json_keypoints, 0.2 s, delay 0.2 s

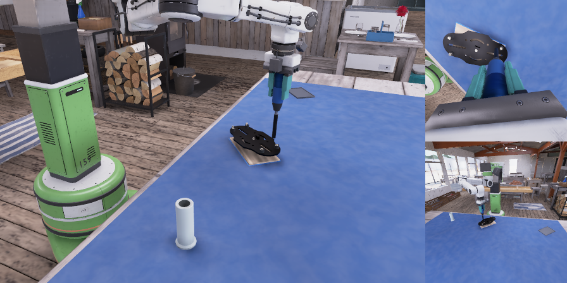R 793 59 223, 0 0 -100, 97 -25 -1, 34. Base. Camera 1021 -912 557, -37 81 -46, 91 42 0
{"arm": {"points": [793.7, 58.6, 342.6, 766.8, 65.7, 222.7, 819.4, 52.3, 222.4]}, "base": [0.0, 0.0, 0.000]}

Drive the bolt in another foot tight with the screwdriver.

{"arm": {"points": [737.1, 100.6, 363.7, 726.8, 103.6, 243.8, 746.1, 98.7, 243.6]}}
